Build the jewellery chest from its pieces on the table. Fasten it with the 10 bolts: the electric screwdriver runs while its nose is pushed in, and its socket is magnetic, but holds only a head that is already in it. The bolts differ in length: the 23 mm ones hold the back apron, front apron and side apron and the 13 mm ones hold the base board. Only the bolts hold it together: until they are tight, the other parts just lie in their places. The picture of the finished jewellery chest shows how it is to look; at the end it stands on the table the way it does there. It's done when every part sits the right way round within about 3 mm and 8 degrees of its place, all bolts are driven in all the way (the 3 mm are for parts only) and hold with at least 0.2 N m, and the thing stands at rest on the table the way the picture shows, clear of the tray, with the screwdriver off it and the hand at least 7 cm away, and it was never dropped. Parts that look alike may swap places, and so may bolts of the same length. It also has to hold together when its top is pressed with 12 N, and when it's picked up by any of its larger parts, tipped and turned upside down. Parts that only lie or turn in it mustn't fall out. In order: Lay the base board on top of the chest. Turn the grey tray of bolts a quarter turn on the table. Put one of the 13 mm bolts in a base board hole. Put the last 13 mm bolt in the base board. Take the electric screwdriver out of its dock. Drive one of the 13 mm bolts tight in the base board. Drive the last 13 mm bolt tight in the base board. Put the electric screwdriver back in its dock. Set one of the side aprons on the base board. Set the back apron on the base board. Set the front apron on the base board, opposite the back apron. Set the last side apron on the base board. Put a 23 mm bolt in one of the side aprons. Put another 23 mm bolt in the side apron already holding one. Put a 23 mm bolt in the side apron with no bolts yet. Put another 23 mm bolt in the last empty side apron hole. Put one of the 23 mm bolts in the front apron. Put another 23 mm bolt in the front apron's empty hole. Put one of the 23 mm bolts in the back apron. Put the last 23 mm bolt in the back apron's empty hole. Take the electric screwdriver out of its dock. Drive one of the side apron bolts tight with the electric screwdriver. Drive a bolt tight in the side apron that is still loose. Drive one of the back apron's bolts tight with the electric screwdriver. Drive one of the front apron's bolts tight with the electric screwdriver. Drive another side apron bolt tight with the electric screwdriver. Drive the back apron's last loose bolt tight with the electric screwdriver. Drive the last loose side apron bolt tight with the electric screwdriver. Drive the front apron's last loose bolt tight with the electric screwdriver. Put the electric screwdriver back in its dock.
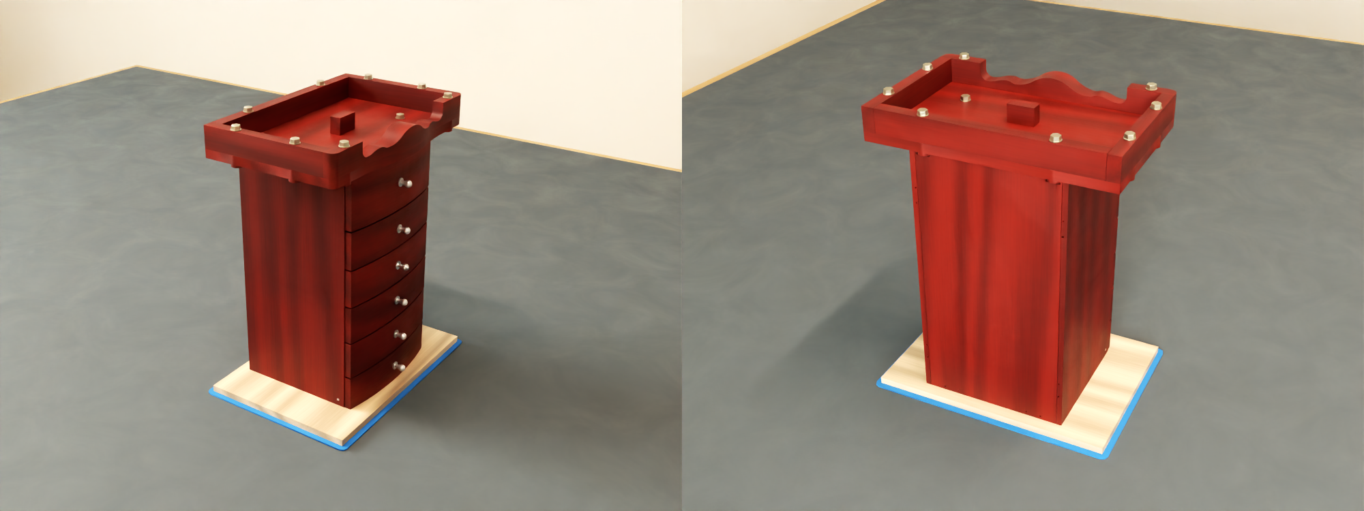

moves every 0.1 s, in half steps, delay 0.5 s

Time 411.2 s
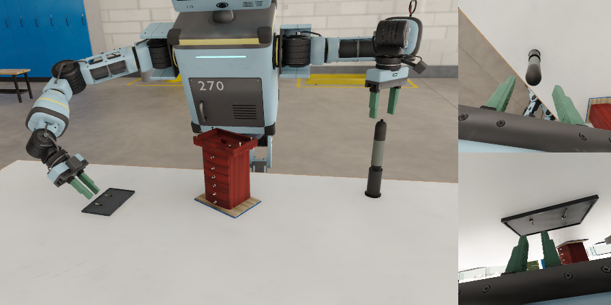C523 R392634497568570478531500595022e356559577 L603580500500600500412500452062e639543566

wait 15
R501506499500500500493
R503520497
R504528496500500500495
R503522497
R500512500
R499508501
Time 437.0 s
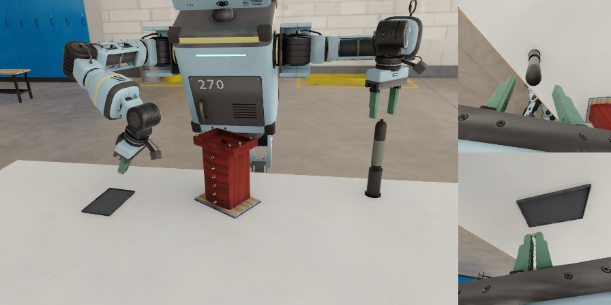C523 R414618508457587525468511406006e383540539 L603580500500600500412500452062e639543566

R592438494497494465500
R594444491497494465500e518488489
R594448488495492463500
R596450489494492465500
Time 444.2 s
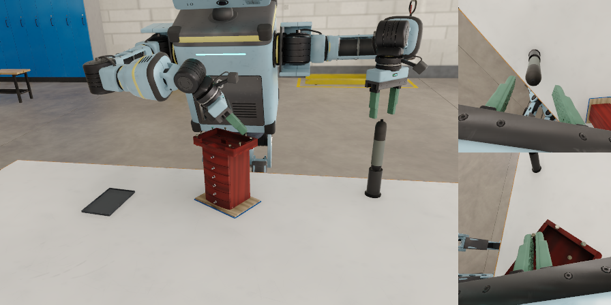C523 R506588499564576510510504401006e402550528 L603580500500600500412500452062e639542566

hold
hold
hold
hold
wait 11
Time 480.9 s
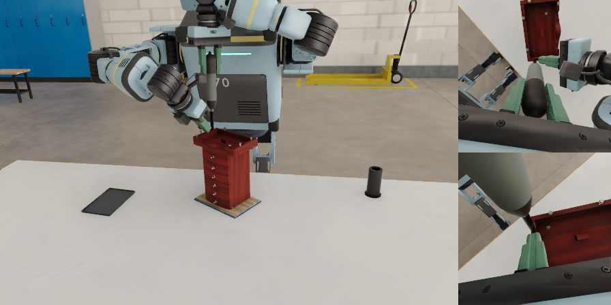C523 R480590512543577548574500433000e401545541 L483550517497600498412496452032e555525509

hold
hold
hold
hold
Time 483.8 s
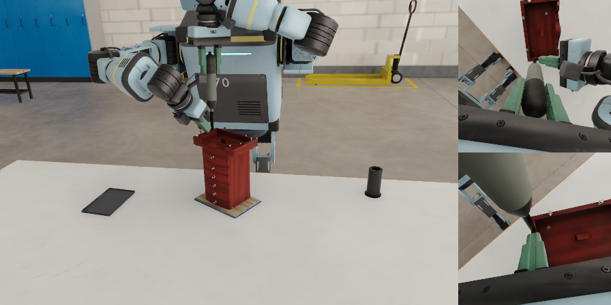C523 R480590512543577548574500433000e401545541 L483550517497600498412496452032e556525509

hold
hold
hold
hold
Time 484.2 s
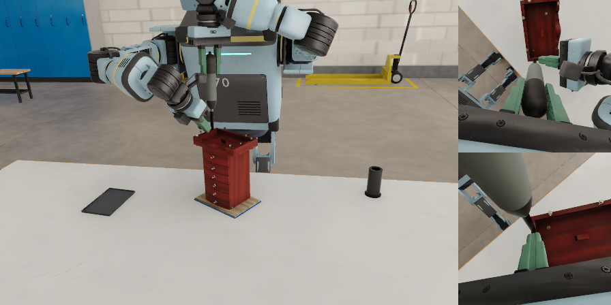C523 R480590512543577548574500433000e401545540 L483550517497600498412496452032e556525509

hold
L499504499
L497490497e506478505
R499500499 L500474494e509458511
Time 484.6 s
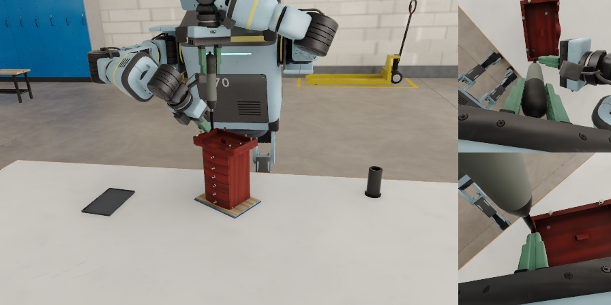C523 R480590512543577548574500433000e401545540 L483550517497600498412496452032e556525509

R499486499e497496500 L504466490e515452513
R502476504496496499500 L512470478e522454514
R505478512489488498500 L526482462e536464514
R512470514477478493500 L539480441e549458517
R518490522473468492500 L551498425e553468516
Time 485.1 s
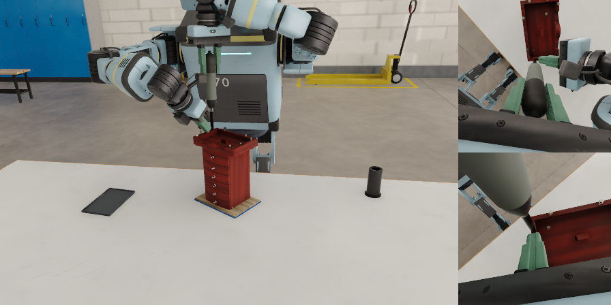C523 R480590512543577548574500433000e401545541 L483549517497600498412497452032e556523510

R520490523467462492500 L554496416e547482510
R518492527464460492500 L554496414
R520496529466458493500 L547498418
R523496529467458495500 L540492431
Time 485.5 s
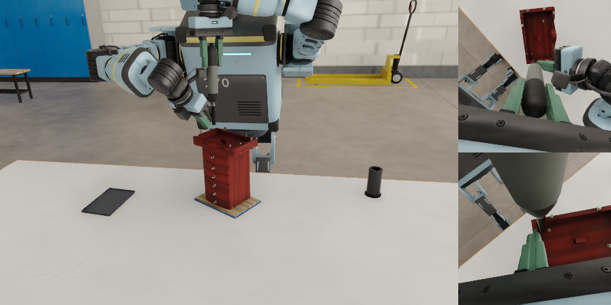C523 R480586513542578546577496436000e400543541 L486543512497600498412496452032e561513513

R525494526467456495500 L530494452
R525494526467454497500 L514508475
R527496524469454499500 L505520491
R528498523470454500500 L501518499
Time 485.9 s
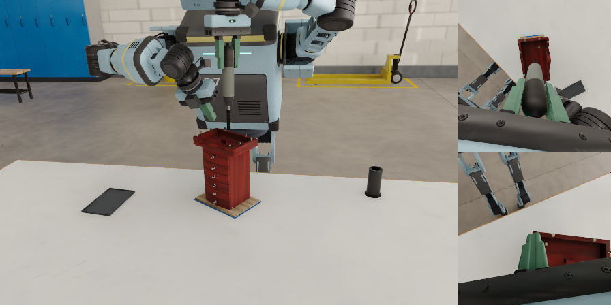C523 R484583518536586536590478463000e400540541 L497543494496600498412496452032e571510515

R529498521472454501500 L499510501
R531498520472452504500
R532498515473452506500
R534498507475452507500e545476489
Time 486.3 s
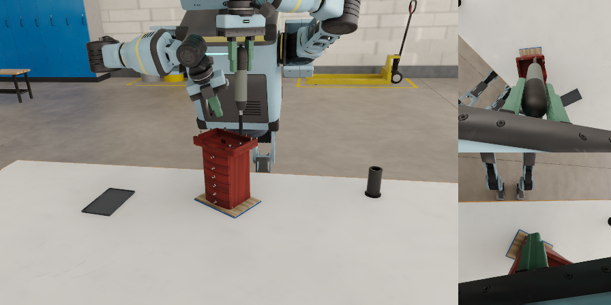C523 R489582524528593524595470502000e402537540 L504543483497600498412496452032e573512514

R534500498476452508500
R535502488477452511500
R530506479478452512500
R524500468478450512500
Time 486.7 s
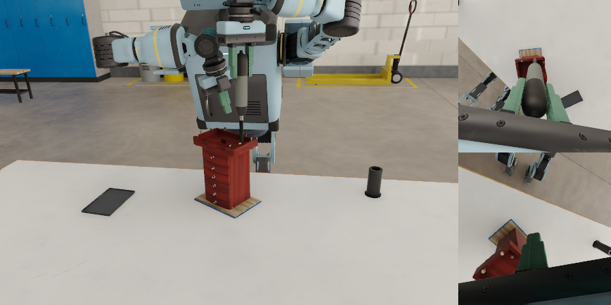C523 R496582529520597512588477542000e409534538 L504546483497600498412496452032e573513514

R515500462479450514500
R512500460480452517500
R509502460481452518500 L500498500
R506502457483452519500
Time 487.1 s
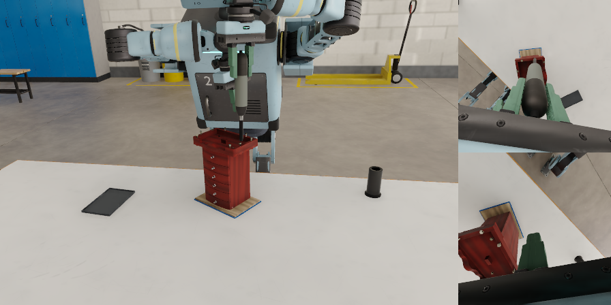C523 R503582529512599499567493574000e420529535 L504546483497600498412496452032e574513514

R503502457484452521500
R503502457484452523500
R503504457484452523500
R502504456486452525500
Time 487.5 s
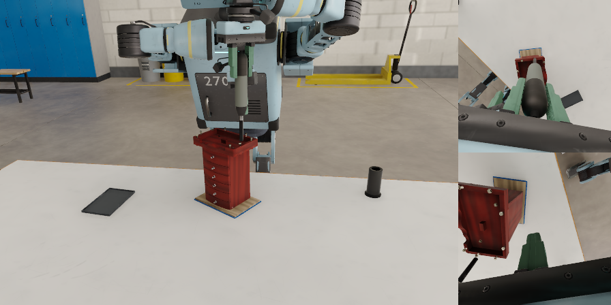C523 R507582521503599486534512593000e428527534 L504546483497600498412496452032e574513514

R500502455489454527500
R498502455489454530500
R495504455489454530500
R496504456490456532500
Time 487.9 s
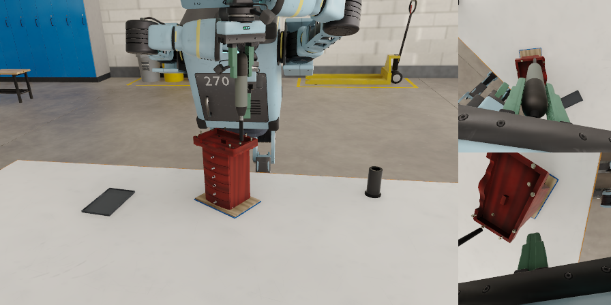C523 R508583511495596473494526596000e435524534 L504546483497600498412496452032e574513514

R495504455492456533500
R495506455492458536500
R495508458493460534500e521512497
R497508465495464533500e512532492
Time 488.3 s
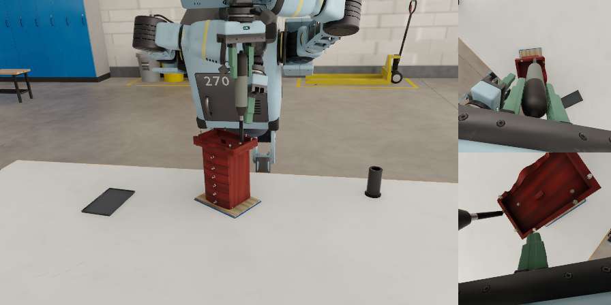C523 R508584501487591461455529584000e440522535 L504546483497600498412496452032e574513514

R496512472496470529500e508538491 Le500496503
R496514480498480520500
R497518489499490513500
R498524496
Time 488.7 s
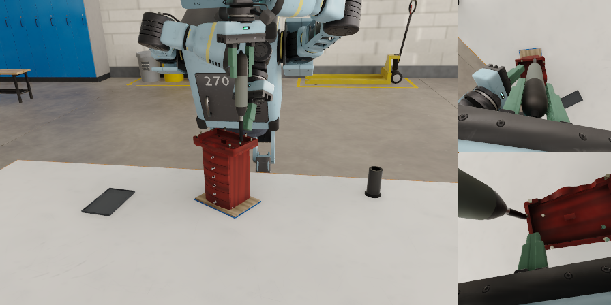C523 R507585491479584450424518562000e445521535 L504546483497600498412496452032e574513514

R501518499499498501500
hold
R500508503
hold
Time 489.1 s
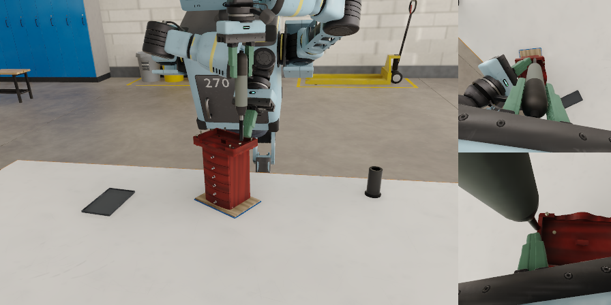C523 R506587484475578442410502543000e448527534 L504545483497600498412496452032e573512514

hold
hold
hold
hold
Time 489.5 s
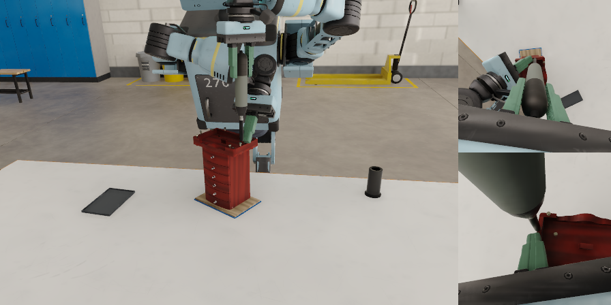C523 R506590484473576441409500541000e449528534 L504546483497600498412496452032e573513514

hold
hold
hold
hold
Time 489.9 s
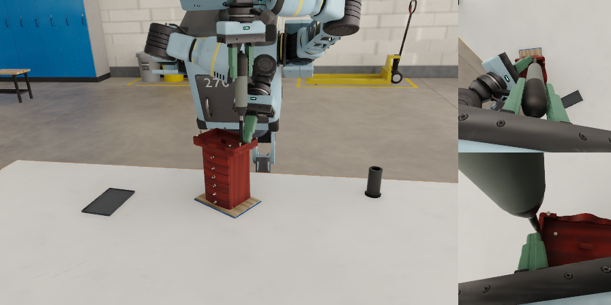C523 R506590484473576441409500541000e449528534 L504546483497600498412496452032e573513514

hold
L500500500
L499504499
L499508499
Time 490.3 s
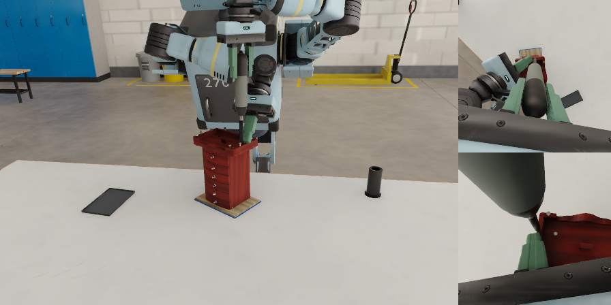C523 R506590484473576441409500541000e449528534 L504546483497600498412496452032e573513514

L499510499
L499512499
L500514497
L500512497
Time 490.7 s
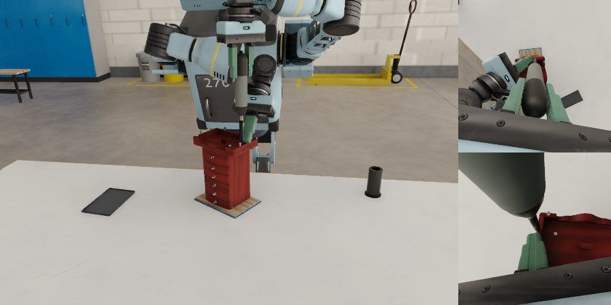C523 R506590484473576441409500541000e449528534 L504546483497600498412496452032e574513514

L500512497500500500500
L501512499
L501512499
hold
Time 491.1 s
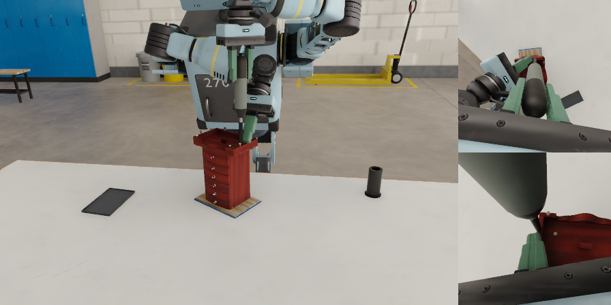C523 R506590484473576441409500541000e449528534 L504548483497600498412496452032e574514513

L500512497
L500514497
hold
hold
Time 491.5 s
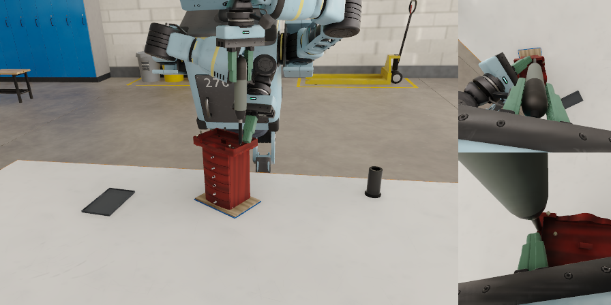C523 R506590484473576441409500541000e449528534 L504548483496600498412496452032e574514513

hold
hold
hold
hold
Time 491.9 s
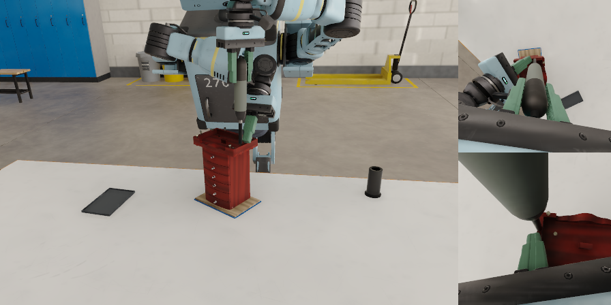C523 R506590484473576441409500541000e449528534 L504549483496600498412496452032e574514513

hold
L500512497
L498512496
hold
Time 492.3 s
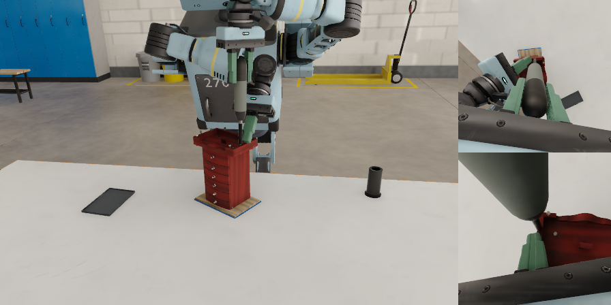C523 R506590484473576441409500541000e449528534 L504549483496600498412496452032e574514513

L498514496
hold
hold
hold
